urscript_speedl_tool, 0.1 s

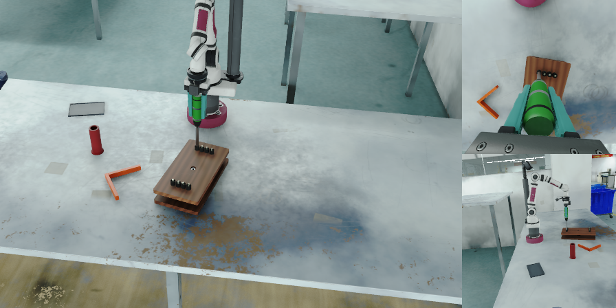R -80 968 1460, -1 100 0, 96 1 -27, 34. Camera 1191, 2 62 79, 100 -4 0

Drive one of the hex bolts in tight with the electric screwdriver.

speedl(in_tool([0.000, 0.000, 0.000, 0.00, 0.00, 0.00]), a=5)
rq_move(255)
